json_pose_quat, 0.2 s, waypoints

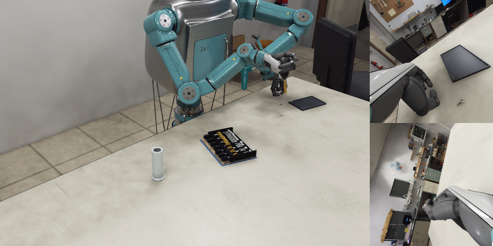R 576 38 317, 73 62 28, 67 -61 -42, 0, tips 36 63 103, 20 34 72, 5 34 71. L 354 269 18, 18 3 -98, 1 -100 -3, 2, tips 18 -34 106, 18 -60 108, 6 -44 74. Base. Camera 1350 -1232 823, -65 58 -48, 67 75 0
{"right": {"position": [0.576, 0.038, 0.317], "rotation": [0.435, -0.597, -0.077, -0.670], "gripper": 0.000, "thumb": [0.036, 0.063, 0.103], "index": [0.020, 0.034, 0.072], "middle": [0.005, 0.034, 0.071]}, "left": {"position": [0.354, 0.269, 0.018], "rotation": [0.017, -0.996, -0.002, -0.088], "gripper": 0.002, "thumb": [0.018, -0.034, 0.106], "index": [0.018, -0.060, 0.108], "middle": [0.006, -0.044, 0.074]}, "base": [0.000, 0.000, 0.000]}

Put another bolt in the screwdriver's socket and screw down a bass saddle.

{"right": {"position": [0.576, 0.038, 0.318], "rotation": [0.435, -0.599, -0.076, -0.668], "thumb": [0.034, 0.065, 0.101], "index": [0.022, 0.045, 0.056], "middle": [0.006, 0.045, 0.057]}, "left": {"rotation": [0.017, -0.996, -0.004, -0.088], "index": [0.019, -0.060, 0.108]}}
